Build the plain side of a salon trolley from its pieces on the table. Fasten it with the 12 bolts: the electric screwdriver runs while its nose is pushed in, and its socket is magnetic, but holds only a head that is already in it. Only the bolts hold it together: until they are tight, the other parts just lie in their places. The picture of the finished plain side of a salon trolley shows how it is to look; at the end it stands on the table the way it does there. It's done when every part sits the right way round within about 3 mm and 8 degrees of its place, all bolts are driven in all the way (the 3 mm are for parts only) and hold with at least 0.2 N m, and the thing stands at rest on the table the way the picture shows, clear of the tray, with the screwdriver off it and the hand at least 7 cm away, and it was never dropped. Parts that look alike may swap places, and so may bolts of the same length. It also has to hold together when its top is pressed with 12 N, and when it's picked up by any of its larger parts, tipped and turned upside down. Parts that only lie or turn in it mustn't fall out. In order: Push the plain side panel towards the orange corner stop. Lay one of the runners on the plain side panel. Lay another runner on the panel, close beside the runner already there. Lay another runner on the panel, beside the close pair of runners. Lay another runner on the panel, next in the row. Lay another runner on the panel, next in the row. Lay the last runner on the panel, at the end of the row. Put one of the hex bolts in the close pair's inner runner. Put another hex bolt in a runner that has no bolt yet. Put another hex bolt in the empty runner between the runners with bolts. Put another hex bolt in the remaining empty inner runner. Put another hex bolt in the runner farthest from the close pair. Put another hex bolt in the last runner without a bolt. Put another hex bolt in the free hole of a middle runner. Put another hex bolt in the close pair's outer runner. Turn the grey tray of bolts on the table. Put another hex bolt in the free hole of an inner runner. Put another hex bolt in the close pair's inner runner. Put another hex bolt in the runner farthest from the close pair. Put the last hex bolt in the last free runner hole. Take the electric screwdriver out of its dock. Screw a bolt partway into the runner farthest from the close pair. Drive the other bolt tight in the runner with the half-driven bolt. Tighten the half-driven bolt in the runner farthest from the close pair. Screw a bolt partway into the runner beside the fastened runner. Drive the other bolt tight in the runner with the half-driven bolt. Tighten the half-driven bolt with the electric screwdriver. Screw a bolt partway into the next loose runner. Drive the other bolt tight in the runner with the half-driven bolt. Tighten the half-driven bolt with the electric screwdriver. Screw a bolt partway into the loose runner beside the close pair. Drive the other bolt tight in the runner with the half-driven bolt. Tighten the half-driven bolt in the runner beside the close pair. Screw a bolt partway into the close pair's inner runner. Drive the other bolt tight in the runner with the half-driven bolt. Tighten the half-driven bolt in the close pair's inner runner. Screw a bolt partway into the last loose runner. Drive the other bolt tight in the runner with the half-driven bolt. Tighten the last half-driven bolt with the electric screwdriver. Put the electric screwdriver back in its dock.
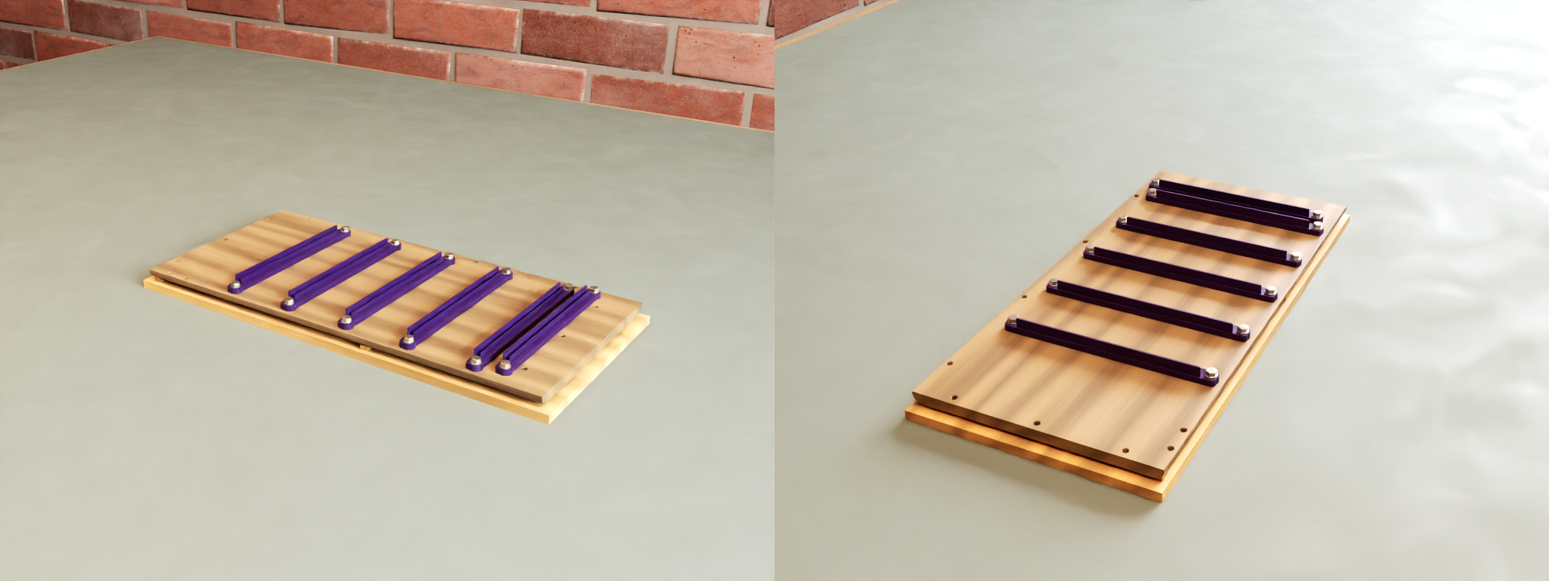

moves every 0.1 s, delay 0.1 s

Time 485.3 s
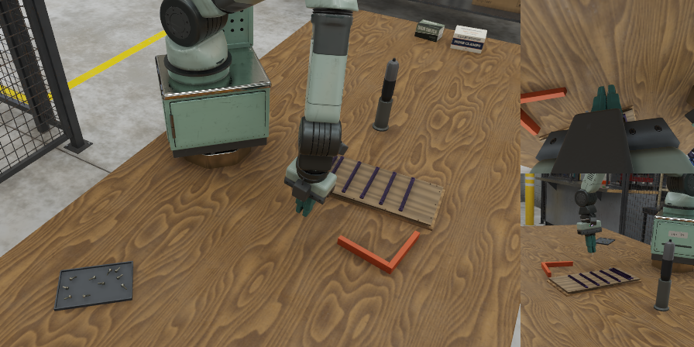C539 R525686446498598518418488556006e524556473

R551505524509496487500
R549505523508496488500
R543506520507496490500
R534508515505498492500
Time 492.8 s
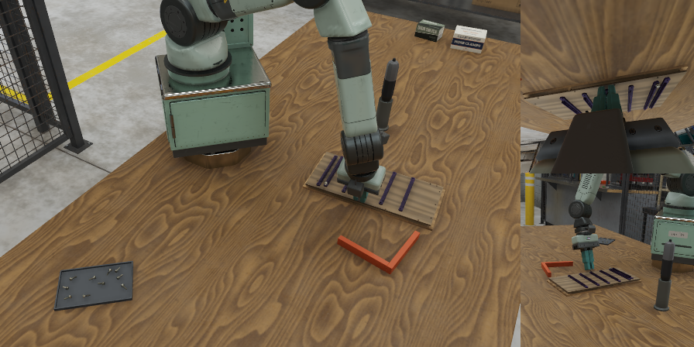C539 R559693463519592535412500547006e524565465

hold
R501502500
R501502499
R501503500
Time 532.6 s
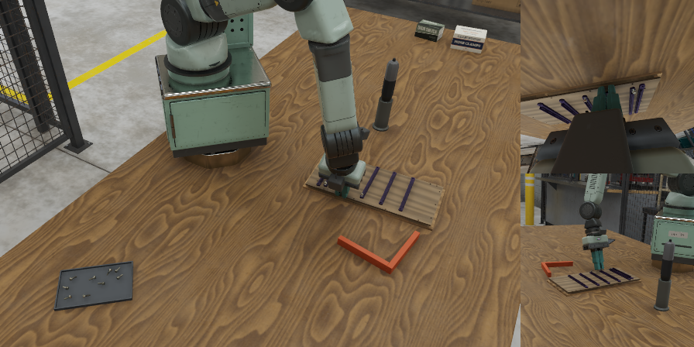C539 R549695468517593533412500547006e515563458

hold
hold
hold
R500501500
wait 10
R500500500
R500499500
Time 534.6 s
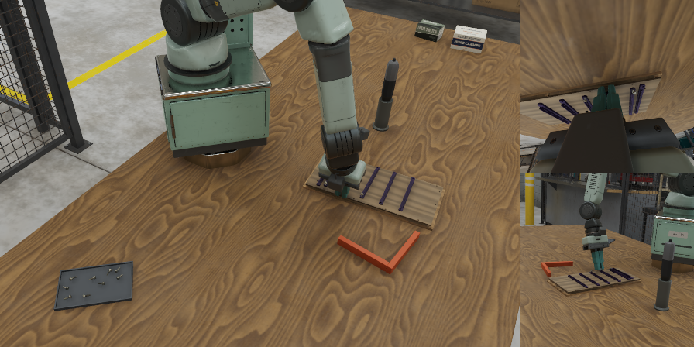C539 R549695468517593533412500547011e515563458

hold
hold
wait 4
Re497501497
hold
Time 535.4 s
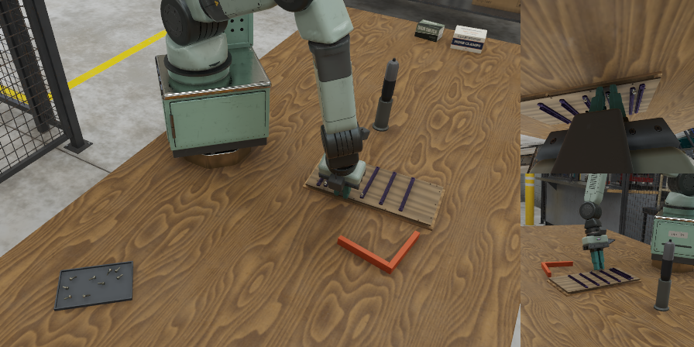C539 R549695468517593533412500547012e515562458

hold
hold
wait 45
R500496500
R500491500
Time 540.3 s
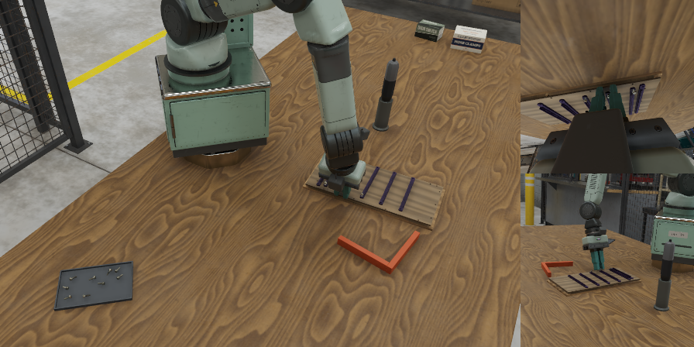C539 R549695468517593533412500547012e514563457

R494488494500502502500
R486487486500505505500
R477488477499509508500
R470490471499512510500
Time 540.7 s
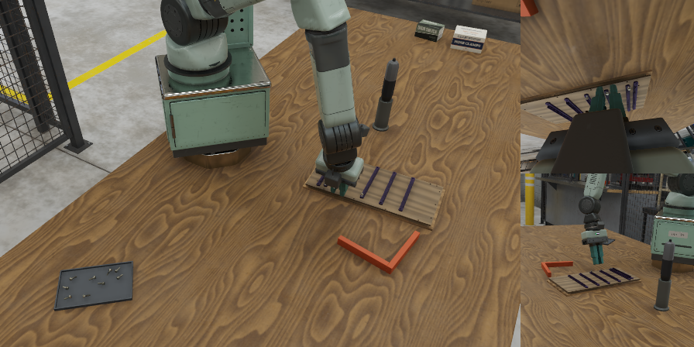C539 R545689464514594532414496551012e513558460

R465493468499513511500
R463495468498513511500
R462496468497514512500
R460496467497514512500
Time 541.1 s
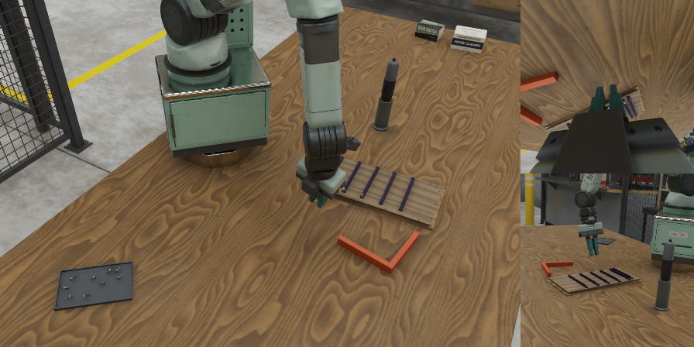C539 R529686451505596528428484568012e512555462

R459497469497513511500
R458498470497513510500
R457498470496514510500
R456498470496513510500
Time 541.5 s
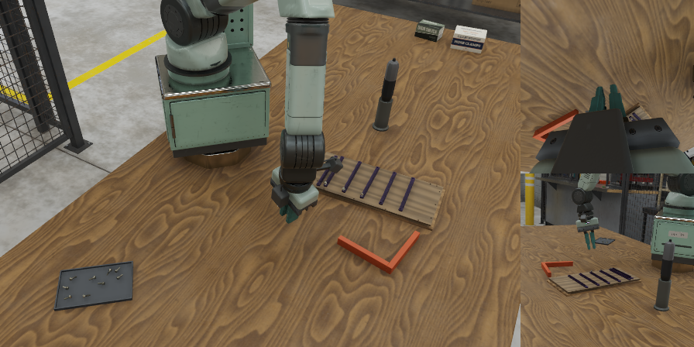C539 R511685437495597524447477581012e512555461

R456499473496512510500
R455499474496512510500
R455500475495512509500
R453500475495512508500
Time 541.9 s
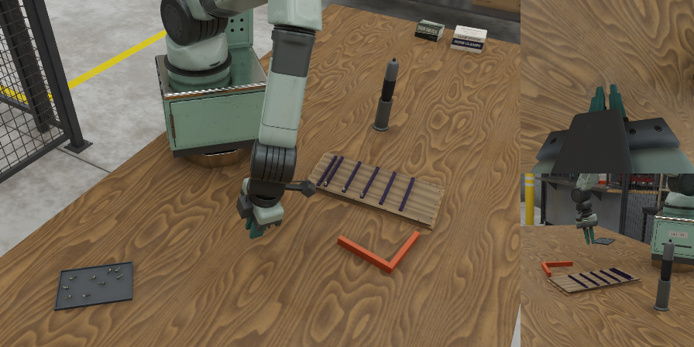C539 R489684424484597519469477592012e510559456

R454500478495511508500
R452500479494511508500
R453501481494511508500
R451500481495511507500
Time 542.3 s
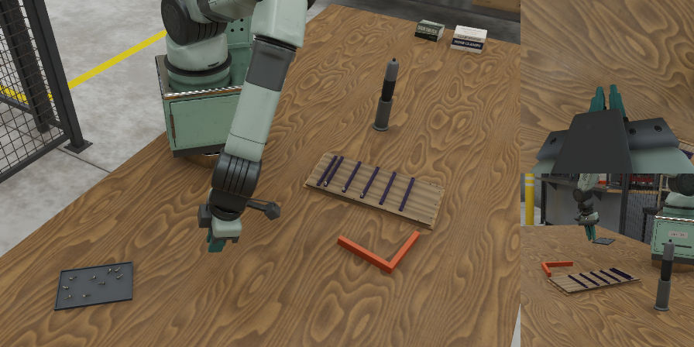C539 R471684416477596515485481597012e507562452

R451500483495510507500
R450501485494510507500
R450502487494510507500
R449502488494509506500
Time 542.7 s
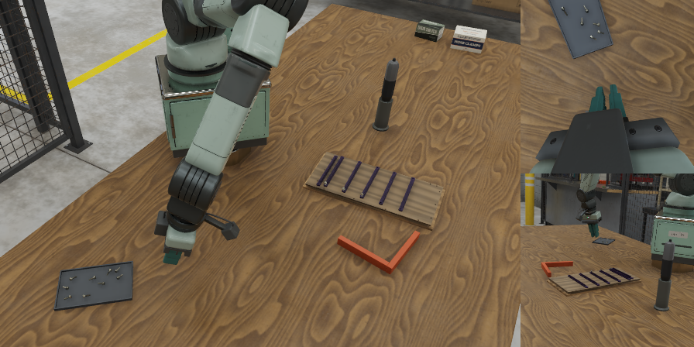C539 R450685409469594512502488599012e501567446

R449503490494509506500
R449503491494509506500
R454504494495507505500
R458504496496505504500
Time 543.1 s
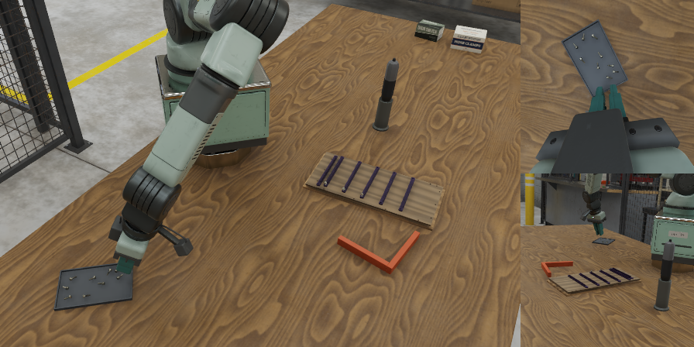C539 R428686405463592509516497599012e492572439

R469505497498503502500
R480505498499501501500
R491504499
hold
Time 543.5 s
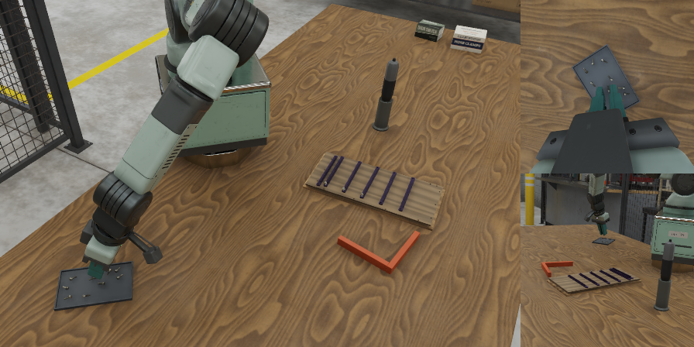C539 R417688404461592508520500598012e484576435

hold
hold
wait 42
R500500500500500502500
R500501500501500505500
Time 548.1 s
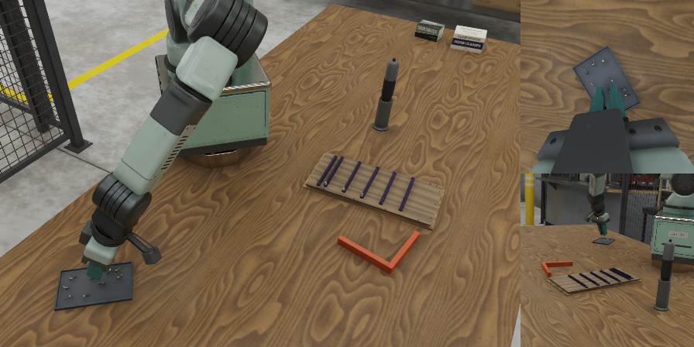C539 R416688404460591508520500598012e484576435

R499502501502499509500
R499502500502499513500
R499502500502499516500
R500503500503499517500
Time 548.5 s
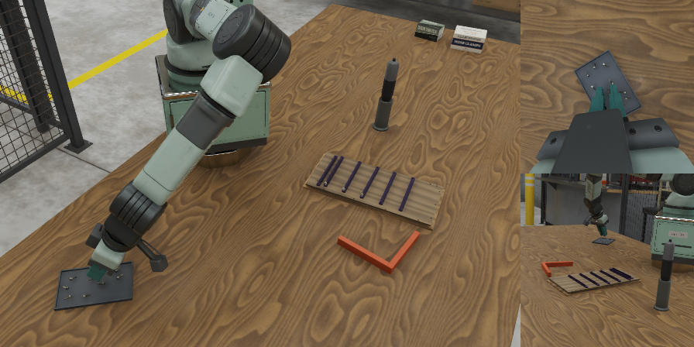C539 R416689405447584510519500598012e494584436

R500504500503498517500
R500505500503498518500
R500508500503499516500
R500511500503499514500
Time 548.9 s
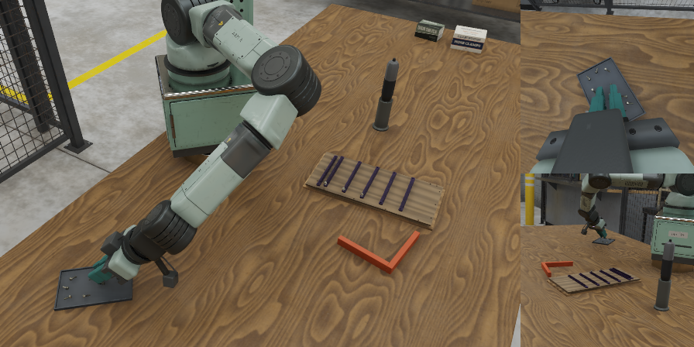C539 R416692405425565513517500599012e511609442

R500511500501499509500
R500510500
R500506500
R500502500500500500488
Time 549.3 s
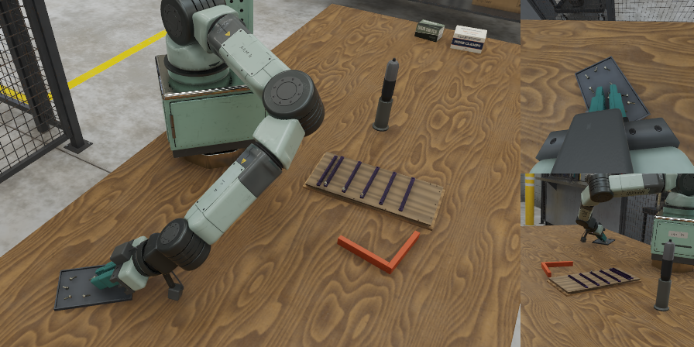C539 R416696405420559513516500599012e513618445

hold
hold
hold
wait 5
Re497495497
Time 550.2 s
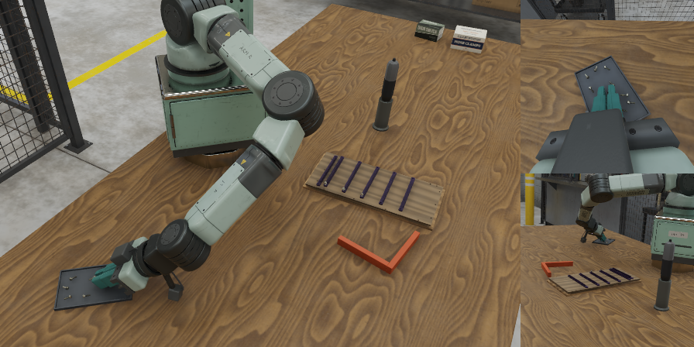C539 R416696405420559513516500599006e513618445

hold
hold
hold
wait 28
R500498500
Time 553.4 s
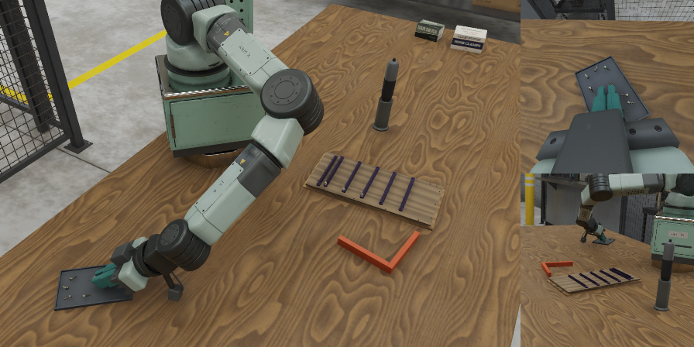C539 R416696405420559513516500599006e513617444

R501493500
R507488502502499498500
R518487505504498495500
R529488509507496492500
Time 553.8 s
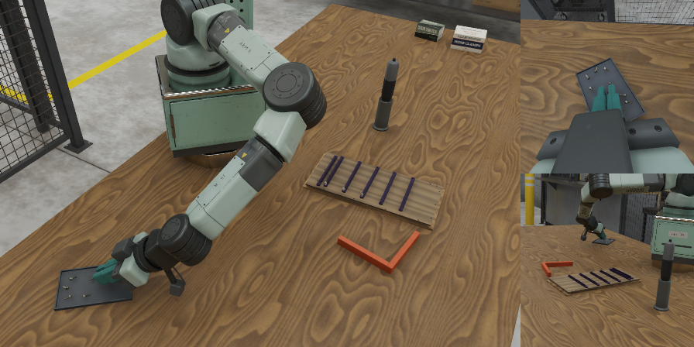C539 R418692405421560513515498599006e514614444

R538490513510495489500
R544492515511494487500
R549493516511493487500
R550495517511493487500
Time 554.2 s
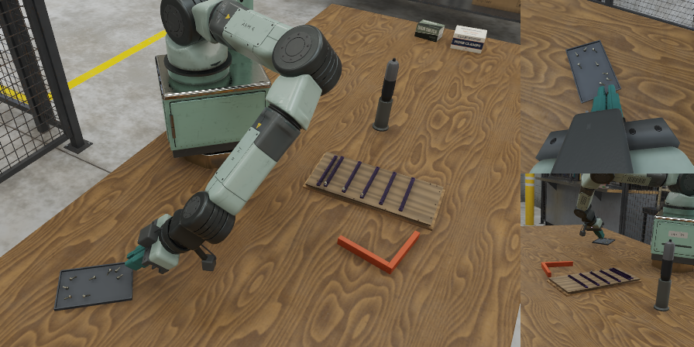C539 R435688411431571515505483598006e518598448

R551496517511493486500
R552496518510492486500
R552497518509492486500
R552498518509492486500
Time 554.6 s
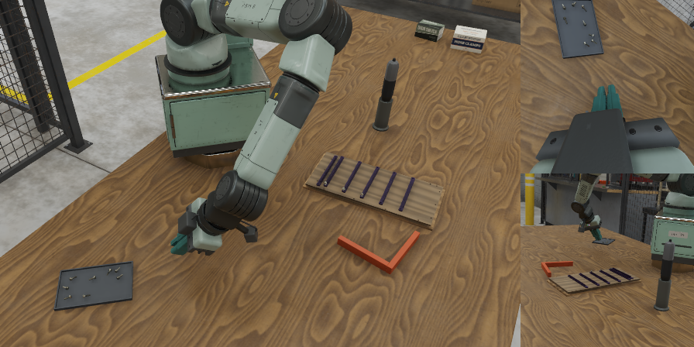C539 R460686419446582520486468594006e522579455

R553498518509491486500
R552499517508491486500
R553499518508491485500
R552500517507492486500
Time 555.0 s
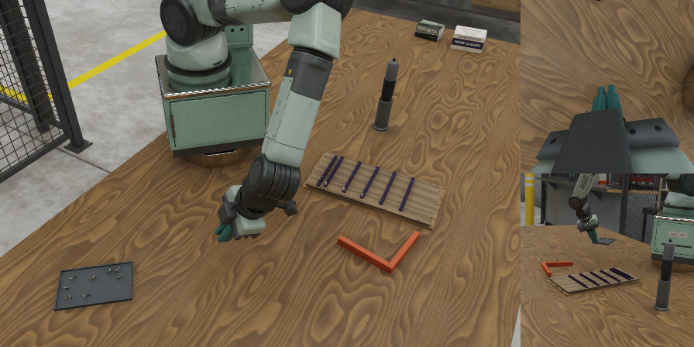C539 R480686426459588523468463587006e521570459

R553500517506491486500
R553500518506491485500
R553500518506491485500
R553501518505491485500
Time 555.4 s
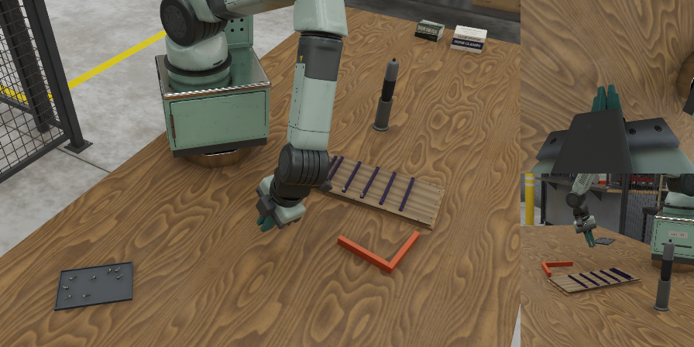C539 R506686434477593527447464577006e520562462

R553501518504490486500
R552502517504490486500
R553502517504490485500
R553502517503491484500
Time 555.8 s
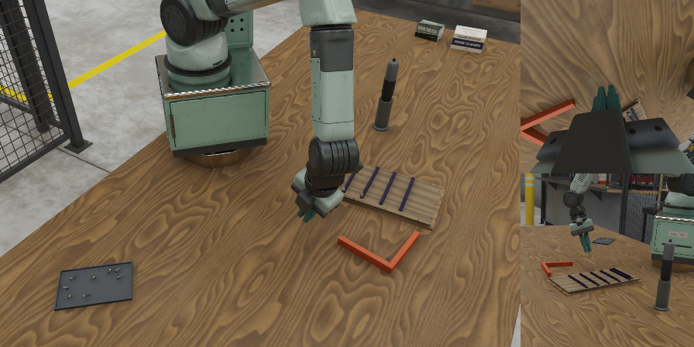C539 R529686442492595531429473565006e519561463

R553503518502491485500
R552503517502490485500
R552504518502490484500
R550506517501491485500
